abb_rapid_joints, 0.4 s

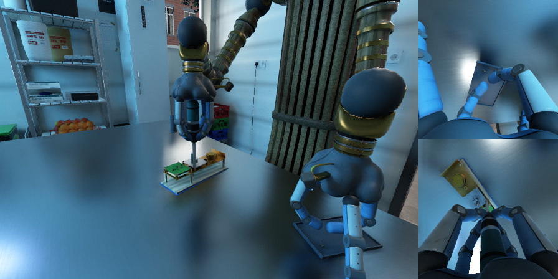R joints 11 33 -52 94 28 -110 28, 639 31 172, 3 5 -100, 94 33 4, 24, tips 0 -20 177, 21 2 178, -2 24 178, -22 0 177. L joints 73 8 -57 101 11 -103 115, 550 401 38, 5 -5 -100, 61 -79 7, 8, tips 0 13 163, 146 0 157, 0 -14 163, -146 0 157. Torso joints 474. Base. Camera 945 519 345, -57 -76 -32, -80 60 1
T_ROB_R: MoveAbsJ [11.3,32.8,-52.0,93.7,28.2,-109.6,27.9], vmax, fine, tool0;
T_ROB_R: g_MoveTo 24.0;
T_ROB_R: Set_thumb [0.0,-20.0,177.1];
T_ROB_R: Set_index [20.7,2.5,177.7];
T_ROB_R: Set_middle [-1.6,23.6,178.1];
T_ROB_R: Set_ring [-21.8,-0.2,176.9];
T_ROB_L: MoveAbsJ [72.7,8.0,-57.2,101.1,10.7,-103.3,114.7], vmax, fine, tool0;
T_ROB_L: g_MoveTo 7.6;
T_ROB_L: Set_thumb [0.0,13.2,163.0];
T_ROB_L: Set_index [145.6,-0.1,157.5];
T_ROB_L: Set_middle [-0.1,-14.0,163.0];
T_ROB_L: Set_ring [-146.0,0.2,157.3];
Set_torso [474.0];
Set_base [0.0,0.0,0.0];

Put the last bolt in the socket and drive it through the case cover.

T_ROB_R: MoveAbsJ [11.2,32.9,-52.1,93.2,28.0,-109.6,28.0], vmax, fine, tool0;
T_ROB_R: g_MoveTo 9.4;
T_ROB_R: Set_thumb [2.0,7.0,159.1];
T_ROB_R: Set_index [-18.3,3.3,148.7];
T_ROB_R: Set_middle [-2.5,-15.5,150.0];
T_ROB_R: Set_ring [16.2,0.6,148.9];
T_ROB_L: MoveAbsJ [72.6,7.9,-57.0,100.9,10.6,-103.0,115.8], vmax, fine, tool0;
T_ROB_L: g_MoveTo 7.3;
T_ROB_L: Set_thumb [0.0,13.7,162.3];
T_ROB_L: Set_index [145.4,-0.1,157.3];
T_ROB_L: Set_middle [-0.1,-14.1,162.9];
T_ROB_L: Set_ring [-146.1,0.2,157.2];
